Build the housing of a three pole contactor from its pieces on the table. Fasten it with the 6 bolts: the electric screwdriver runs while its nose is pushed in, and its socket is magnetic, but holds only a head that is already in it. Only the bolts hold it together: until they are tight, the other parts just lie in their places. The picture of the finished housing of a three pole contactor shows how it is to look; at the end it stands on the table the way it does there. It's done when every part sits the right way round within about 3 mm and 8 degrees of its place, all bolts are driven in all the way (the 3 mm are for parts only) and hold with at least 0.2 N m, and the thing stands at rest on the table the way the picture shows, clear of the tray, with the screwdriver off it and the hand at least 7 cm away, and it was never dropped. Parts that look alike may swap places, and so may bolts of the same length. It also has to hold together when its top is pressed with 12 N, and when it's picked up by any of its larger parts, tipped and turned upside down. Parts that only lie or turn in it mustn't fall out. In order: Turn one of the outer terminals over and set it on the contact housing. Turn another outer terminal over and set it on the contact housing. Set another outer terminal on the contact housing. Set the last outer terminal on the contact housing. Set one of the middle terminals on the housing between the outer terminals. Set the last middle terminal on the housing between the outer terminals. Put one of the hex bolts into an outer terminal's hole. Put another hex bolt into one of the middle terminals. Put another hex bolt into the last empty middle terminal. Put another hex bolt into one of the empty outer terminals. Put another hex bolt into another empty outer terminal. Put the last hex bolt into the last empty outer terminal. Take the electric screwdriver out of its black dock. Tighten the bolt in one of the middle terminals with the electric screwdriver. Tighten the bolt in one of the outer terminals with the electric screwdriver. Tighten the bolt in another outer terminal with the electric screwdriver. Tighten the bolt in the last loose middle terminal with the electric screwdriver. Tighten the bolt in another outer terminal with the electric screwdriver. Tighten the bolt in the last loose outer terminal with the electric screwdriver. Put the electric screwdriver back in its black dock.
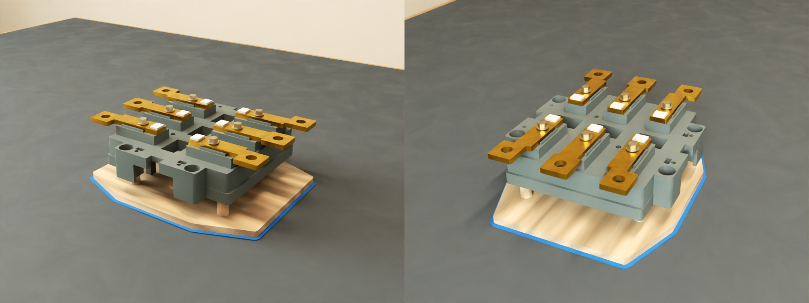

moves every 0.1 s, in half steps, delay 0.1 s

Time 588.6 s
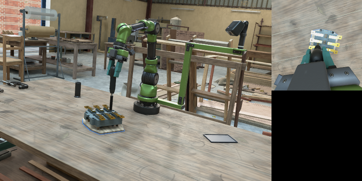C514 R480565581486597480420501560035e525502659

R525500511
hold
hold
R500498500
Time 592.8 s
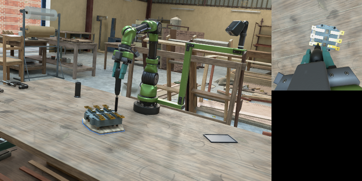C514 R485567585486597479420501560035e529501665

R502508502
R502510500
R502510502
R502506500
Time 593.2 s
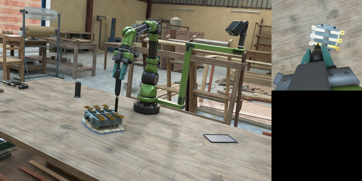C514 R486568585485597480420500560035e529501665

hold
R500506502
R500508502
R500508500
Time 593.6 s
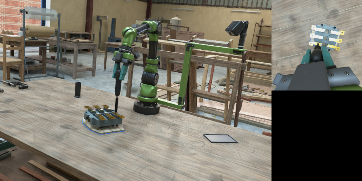C514 R486569585485597479420501560035e529501666

hold
R502508500
hold
R500508500
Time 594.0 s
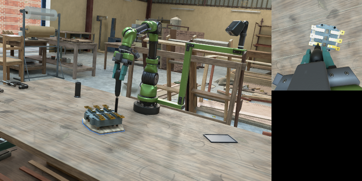C514 R486569585485597479420501560035e529501665

R500508500
R500508500
R500510502
hold
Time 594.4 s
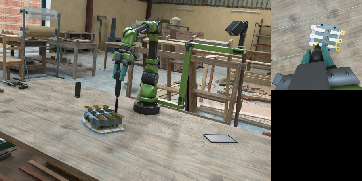C514 R486569585485597479420500560035e529501665

R502508500
R502510500
hold
hold
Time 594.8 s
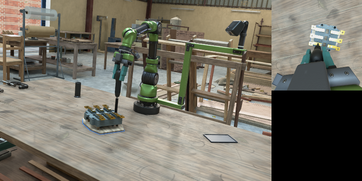C514 R486570585485597479420500560035e529501665

hold
hold
R500510500
hold
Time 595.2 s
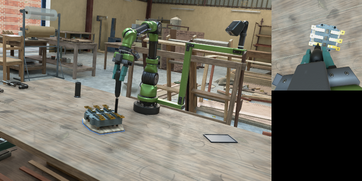C514 R486570585485597479420500560035e529501665

R500510500
hold
R500510500
hold
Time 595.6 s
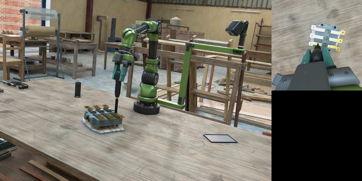C514 R486570585485597480420500560035e529502665

R500510500
R500510502
hold
R500510502
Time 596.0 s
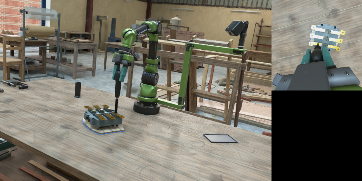C514 R486570585485597480420501560035e529502665

hold
R500510500
hold
hold
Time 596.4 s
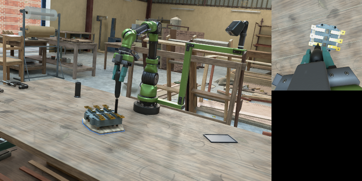C514 R486571585486597479420501560035e529502665

hold
hold
hold
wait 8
R500502502
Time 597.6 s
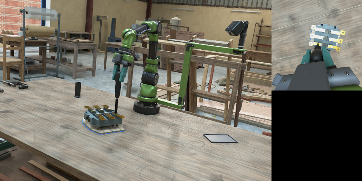C514 R486571585485597479420501560035e529502665

R502492502
R498478506
R491464514
R478462529
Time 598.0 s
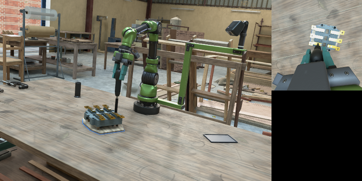C514 R485567586486597479420501560035e529501666

R465482544
R459498554
R457502556
R463500548
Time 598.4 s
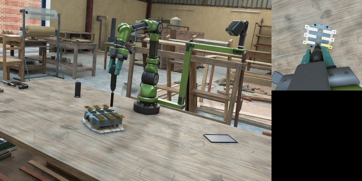C514 R478565596486597480420501560035e530501670

R474498535
R485498519
hold
R500498502
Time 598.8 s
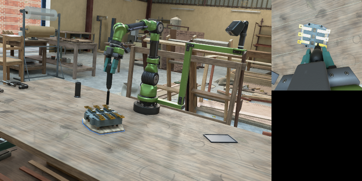C514 R473565602486597480420500560035e531501672

hold
hold
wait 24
R502500504
R504504506
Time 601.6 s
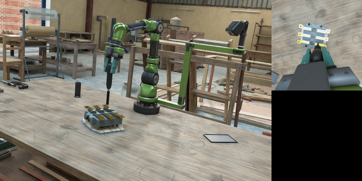C514 R473565603485597480420500560035e531501672

R504506506
R502506504
R502506502
R502504500
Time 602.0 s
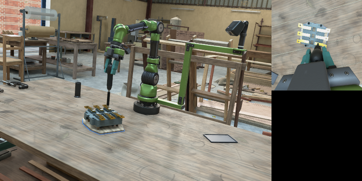C514 R473566604485597480420500560035e532501673

R502504500
R500504500
R500504500
R502502500
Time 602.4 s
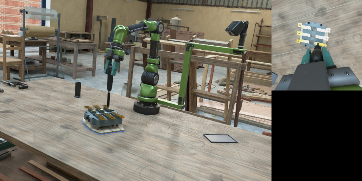C514 R474567604485597480420500560035e532501673

R502502500
R502502502
hold
R502502500
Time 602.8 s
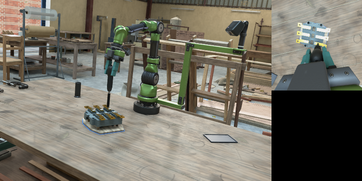C514 R474568604485597480420500560035e532501674

R502504500
R500506500
hold
R500506500
hold
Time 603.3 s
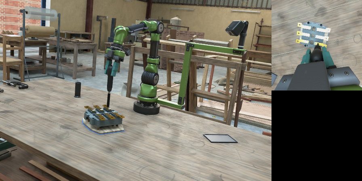C514 R474568604485597480420500560035e532501674

R500508502
hold
hold
R502508500
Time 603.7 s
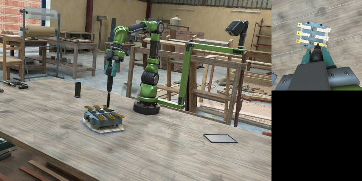C514 R474569604485597480420500560035e532501674

hold
R502508500
R500508502
R500510502
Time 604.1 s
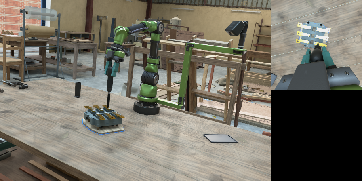C514 R474569604485597480420500560035e532501674

hold
R502508500
hold
R502510500
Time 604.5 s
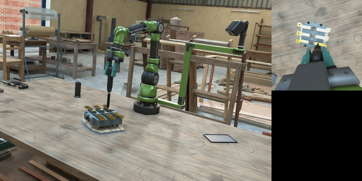C514 R474569604485597479420500560035e532501674

hold
R502510500
hold
R500510500
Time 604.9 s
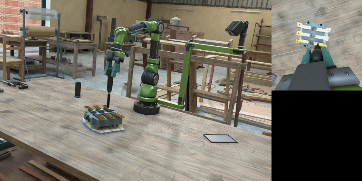C514 R474569604485597480420500560035e532501674

R500510502
R500510502
hold
hold
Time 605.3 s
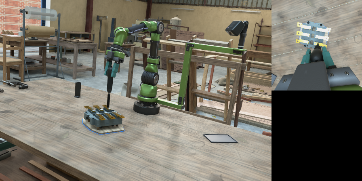C514 R474570604485597479420500560035e532501674

R500510500
hold
R500510500
hold
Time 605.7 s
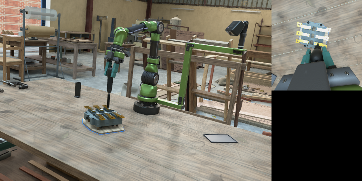C514 R474570604485597480420500560035e532501674

R502510500
R502512500
hold
hold
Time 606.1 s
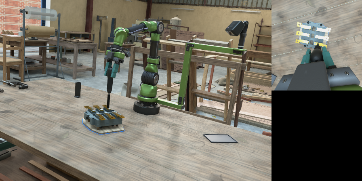C514 R474570604485597480420500560035e532501674

hold
hold
hold
hold
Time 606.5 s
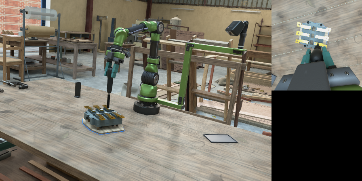C514 R474571604485597480420500560035e532501674

hold
hold
hold
hold
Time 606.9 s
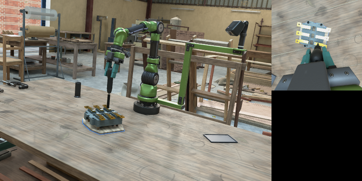C514 R474571604485597480420500560035e532501673

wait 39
R500500502
R502488502
R498472504
R490450505
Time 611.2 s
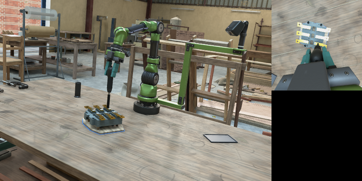C514 R474569604485597479420500560035e532501674

R463452514
R430472526
R410486537
R403488543
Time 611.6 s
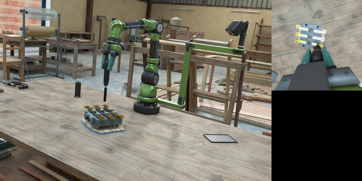C514 R466561607486597480420501560035e530501672

R407486553
R412484563
R422486576
R433492588
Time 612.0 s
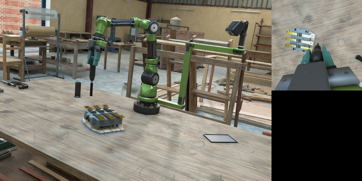C514 R445559619486597480420501560035e523502665

R446496597
R460498602
R466498604
R470498604
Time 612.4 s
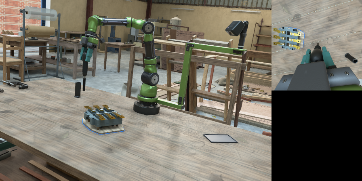C514 R432558643486597480420500560035e517503665

R472496603
R470494600
R468492600
R466490600
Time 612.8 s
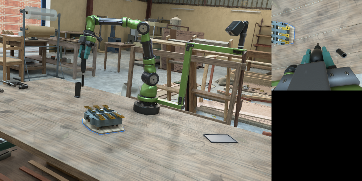C514 R426557665486597480420501560035e509505666

R466488602500500502500
R468488602
R468488604
R468488606e430538534
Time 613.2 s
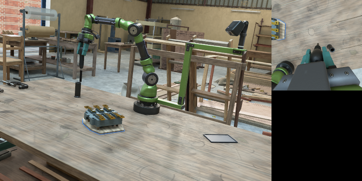C514 R419555685485597480420500560035e500508669

R470494600e426546534
R473502591e430552536
R478514563
R491524525e476520501
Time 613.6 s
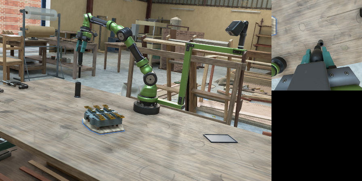C514 R413554707486597480420501560035e484518677

R498520504
hold
R500500500
hold
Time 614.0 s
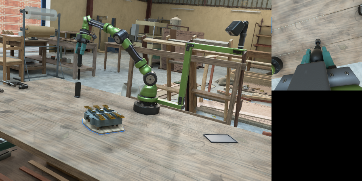C514 R411558711485597480420500560035e481521677

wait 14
R500506500
R500518498
R500530500
R500542500
